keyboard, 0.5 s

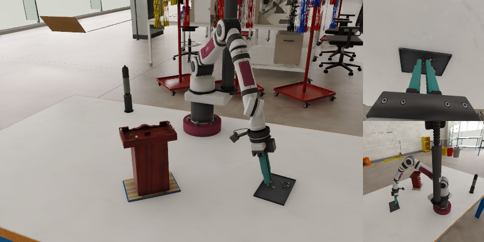R 266 616 905, 23 97 -12, 48 0 88, 10. Camera 649, -1 41 91, 100 2 0

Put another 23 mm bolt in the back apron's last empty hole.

> d1 f5
